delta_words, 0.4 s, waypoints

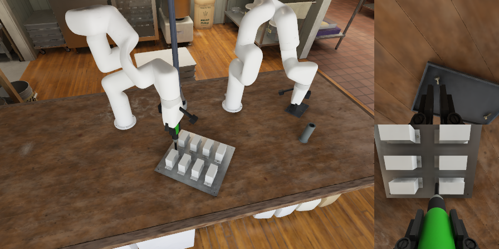R -53 655 624, 6 100 -2, -42 0 -91, 34. L 642 824 964, 4 100 -2, 40 0 92, 8. Camera 1624, 0 71 70, 100 0 0

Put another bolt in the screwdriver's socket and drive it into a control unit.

R left 1 down 5 away 1 tipaway 0 close 34 L down 10 away 1 tipaway 0 open 1
